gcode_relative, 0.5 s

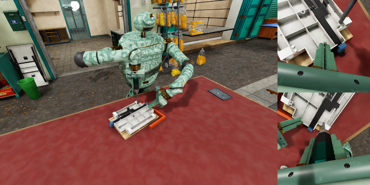R 427 -199 184, 0 0 -100, -50 -87 0, 33. L 502 -138 49, -35 -64 -68, -87 49 0, 2. Base. Camera 1079 -452 598, -77 32 -55, 41 91 -5

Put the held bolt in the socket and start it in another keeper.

T1 G91 G1 X1.8 Y-0.1 Z36.0 A0.0 B0.0 C0.0 S0.0
T2 G91 G1 X1.1 Y0.2 Z12.4 A0.0 B0.0 C0.0 S0.0
